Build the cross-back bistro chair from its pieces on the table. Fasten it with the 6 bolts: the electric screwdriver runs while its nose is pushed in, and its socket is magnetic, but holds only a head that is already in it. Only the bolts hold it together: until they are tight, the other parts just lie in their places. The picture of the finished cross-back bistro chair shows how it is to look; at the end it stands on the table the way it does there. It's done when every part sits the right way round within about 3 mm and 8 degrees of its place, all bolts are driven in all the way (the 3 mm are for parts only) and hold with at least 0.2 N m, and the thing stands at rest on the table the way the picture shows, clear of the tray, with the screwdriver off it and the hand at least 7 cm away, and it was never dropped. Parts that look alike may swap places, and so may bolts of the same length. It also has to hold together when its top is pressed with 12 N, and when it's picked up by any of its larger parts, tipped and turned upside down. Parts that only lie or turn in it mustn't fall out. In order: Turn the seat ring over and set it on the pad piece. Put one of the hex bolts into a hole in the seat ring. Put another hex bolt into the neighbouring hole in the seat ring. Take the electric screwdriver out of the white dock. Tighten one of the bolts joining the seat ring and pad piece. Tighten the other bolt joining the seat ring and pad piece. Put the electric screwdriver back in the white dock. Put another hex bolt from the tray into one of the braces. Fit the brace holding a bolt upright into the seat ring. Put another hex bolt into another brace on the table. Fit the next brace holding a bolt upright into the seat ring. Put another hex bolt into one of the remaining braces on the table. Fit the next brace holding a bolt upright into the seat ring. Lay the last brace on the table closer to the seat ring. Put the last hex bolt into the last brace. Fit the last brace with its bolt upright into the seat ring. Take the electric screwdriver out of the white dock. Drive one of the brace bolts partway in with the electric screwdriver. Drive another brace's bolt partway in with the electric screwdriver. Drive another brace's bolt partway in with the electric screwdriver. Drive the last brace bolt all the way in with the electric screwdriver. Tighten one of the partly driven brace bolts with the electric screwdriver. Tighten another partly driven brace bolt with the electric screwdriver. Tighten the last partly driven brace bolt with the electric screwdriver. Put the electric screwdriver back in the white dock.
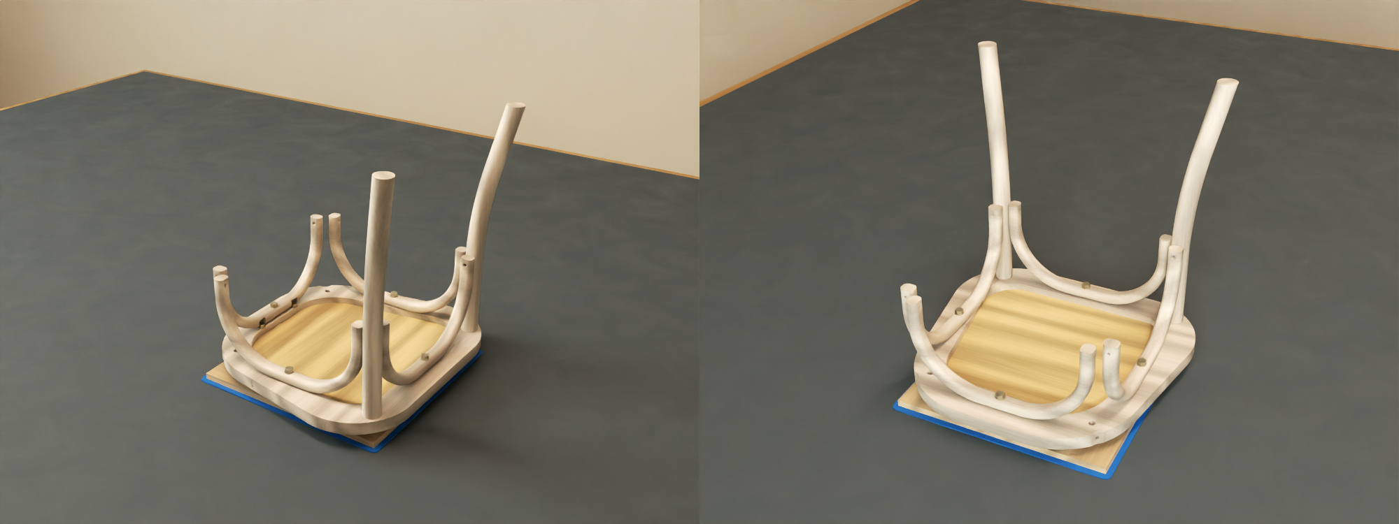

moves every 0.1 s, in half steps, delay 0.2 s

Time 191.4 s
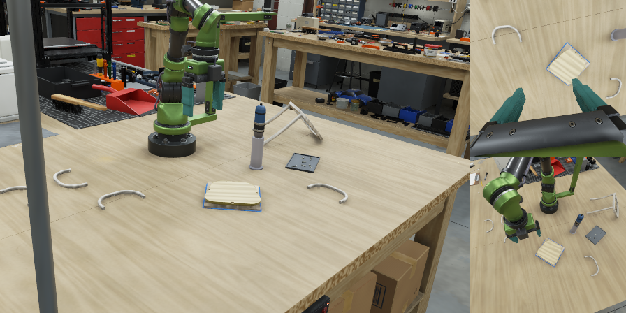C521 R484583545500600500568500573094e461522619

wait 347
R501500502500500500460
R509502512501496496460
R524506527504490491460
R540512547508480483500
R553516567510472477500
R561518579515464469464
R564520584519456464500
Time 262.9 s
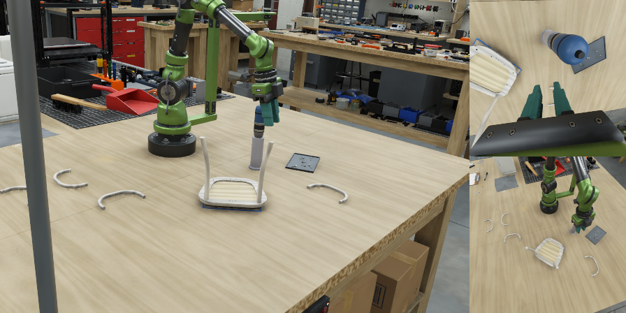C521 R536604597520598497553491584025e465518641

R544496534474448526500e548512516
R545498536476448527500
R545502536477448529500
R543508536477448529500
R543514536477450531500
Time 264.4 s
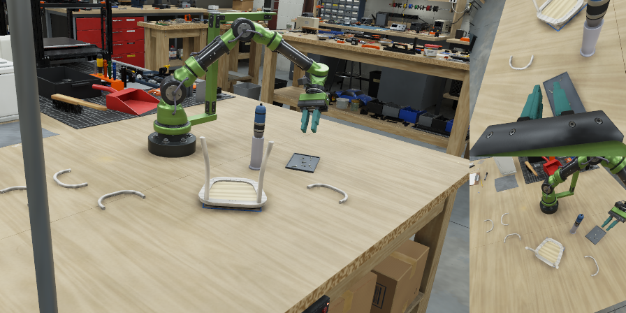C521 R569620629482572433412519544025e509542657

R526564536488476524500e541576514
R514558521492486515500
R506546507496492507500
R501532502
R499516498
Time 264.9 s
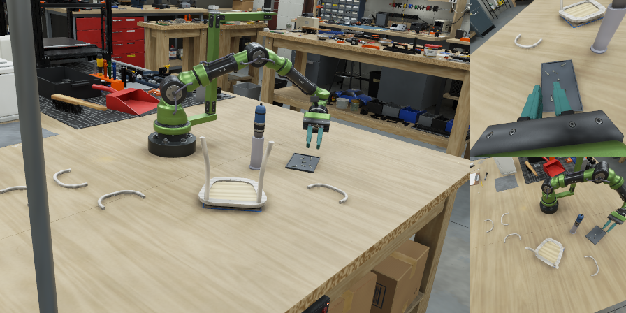C521 R576635639483559421402501522025e521563663

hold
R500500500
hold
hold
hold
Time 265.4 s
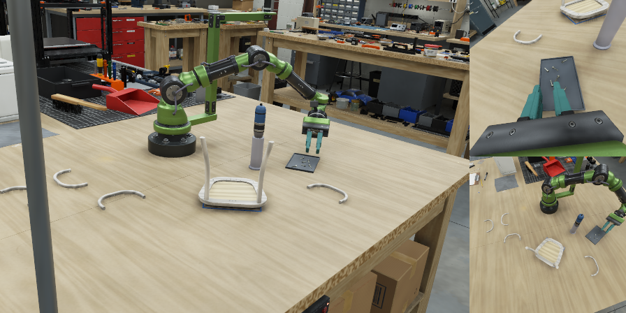C521 R576640639484559421402500520025e522566663

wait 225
R498496499
R496486493500496500500
R492476486500492500500
R490468478500488500500
R489470474500486500500e480452472
R489484476500488500500
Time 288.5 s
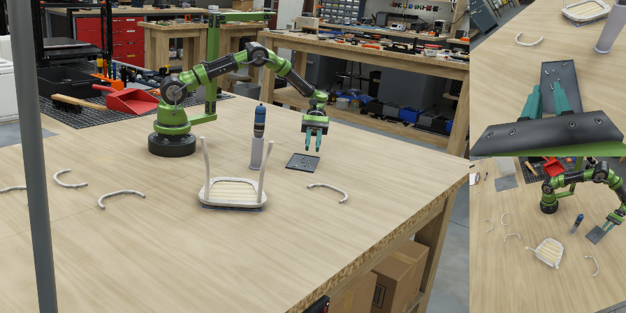C521 R575637637486559420402500517025e521561662

R491502482500492500500
R495524491
R499536498500498500500
R502532499
R502522499
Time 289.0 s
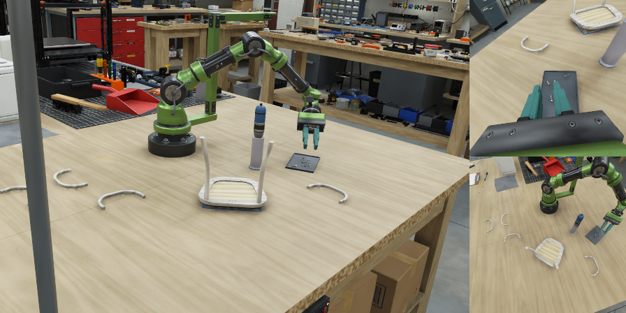C521 R573635632494559419400500508025e518554657

hold
hold
hold
hold
hold
hold
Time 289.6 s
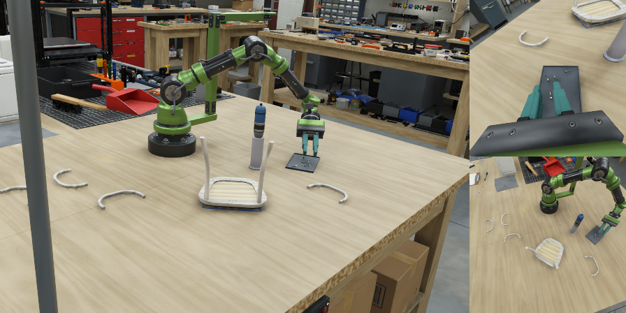C521 R573640632494559419400500508025e520557657

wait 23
R500504500500500500492
R498512501
R496520501
R498522501
R501518502
R501510502
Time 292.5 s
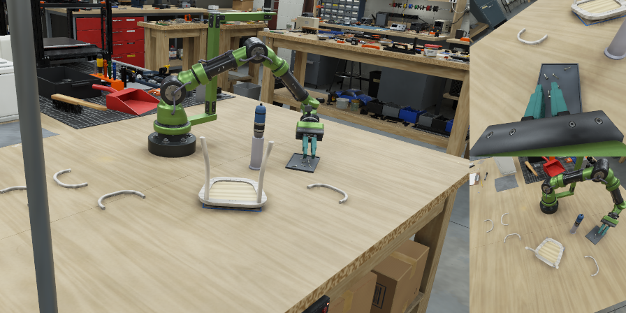C521 R573643632494559419400500508017e520558658

R500506500
hold
hold
R500502500501500502483
hold
hold
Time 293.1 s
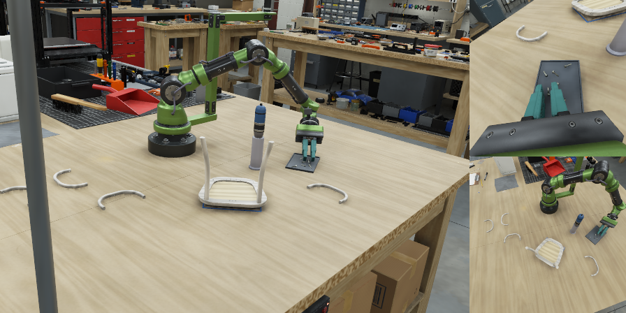C521 R573645632494559419400500508017e521560658

hold
hold
hold
hold
hold
hold
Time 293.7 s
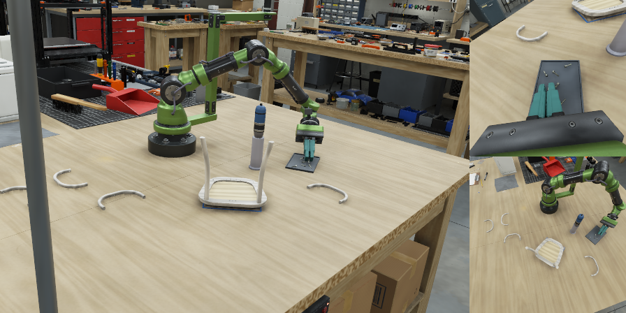C521 R573645632494559419400500507006e521560658

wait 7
R498492499
R498476499
R491466490504502501500
R474472472512506505500
R455484454522510511500
R436488438531514515500
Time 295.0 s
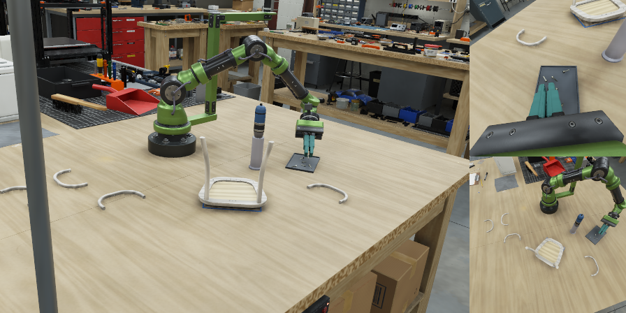C521 R571640630492561421400499508006e519557657

R426492433540516516500
R424496433547518514500
R425496437553518511500
R425496437557518505500
R428496439560516499500e425468404
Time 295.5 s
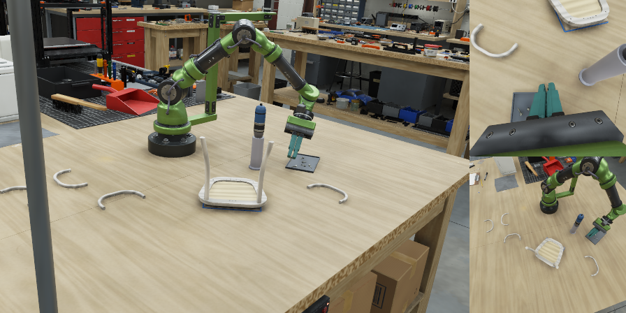C521 R553638614474582449404481518006e509543637

R432496440560516492500
R434496439558516486500
R433494437554514479500
R433494435549512474500
R434494431544512472500
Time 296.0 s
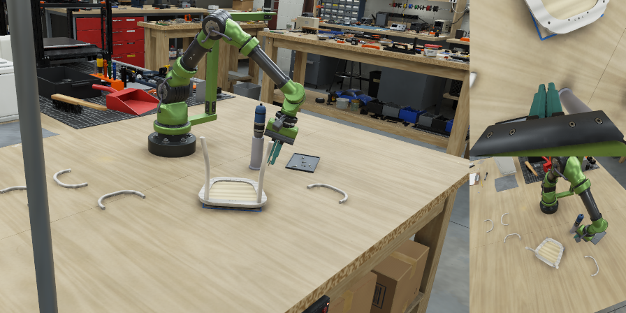C521 R534636597477597505405477520006e489535612

R437496428538512471500
R442496429532510471500
R447500435522508475500
R457506447514506482500
R470514465509504487500
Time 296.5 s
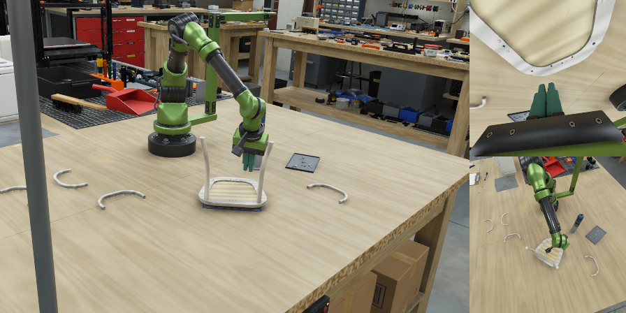C521 R517635578506591541403495525006e466537596

R485522481
R494522493
hold
hold
hold
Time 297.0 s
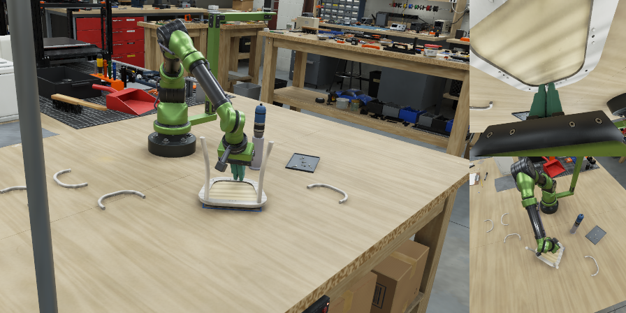C521 R511639572514588545404501527006e458542589

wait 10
R502500499
R504502499501500502500
hold
R500504500
R500506500
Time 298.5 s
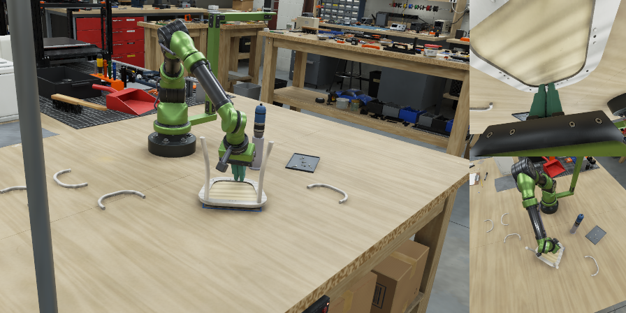C521 R512639571513588545404500527006e459542589

R500506500
R500506500
R501504502
R501502502
hold
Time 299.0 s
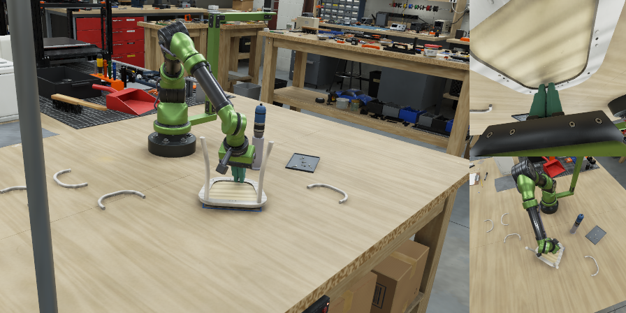C521 R512641571513588545404500527006e459543588

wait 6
R500500500500500500514
R500500500500500500507
hold
hold
hold
hold
hold
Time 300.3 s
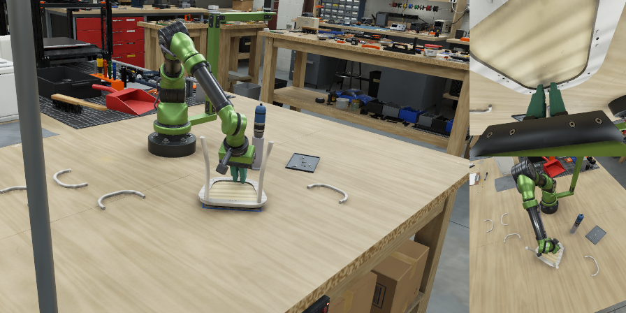C521 R512641572513588545404500527013e459543588

hold
hold
hold
hold
hold
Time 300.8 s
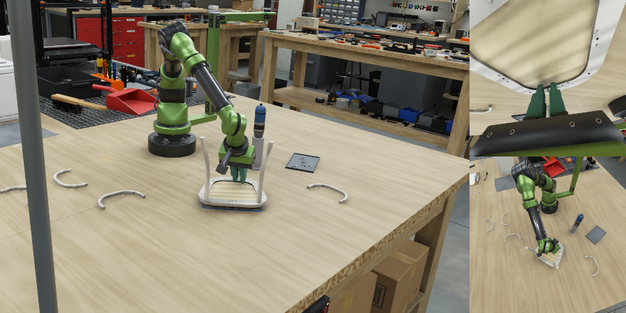C521 R512641572513588545404500527013e459543588

hold
hold
hold
hold
hold
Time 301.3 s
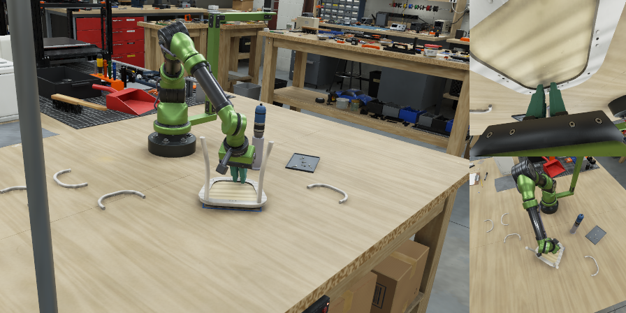C521 R512641572513588545404500527013e459543588

hold
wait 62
R500496500
R501482498
R509472502501502504512
R524476519502506514500
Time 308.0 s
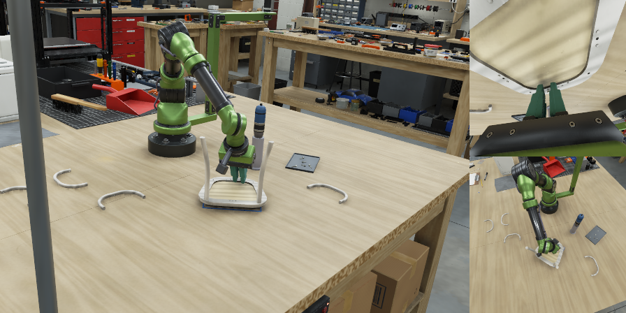C521 R512641572513588545404500527013e459543589

R538484540501510527500
R550486557499516542500
R557488566494520553500
R554490564486522557500
R549494557480522557500
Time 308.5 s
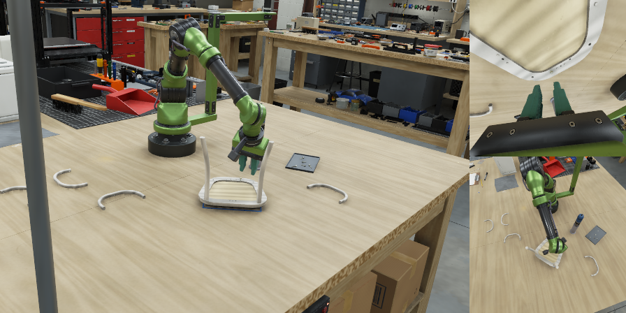C521 R518635577503589545406486533025e469540593

R543494553475522552500
R543494551468522550500
R542494549463520547500
R543496546458518542500
R547496545452518538500
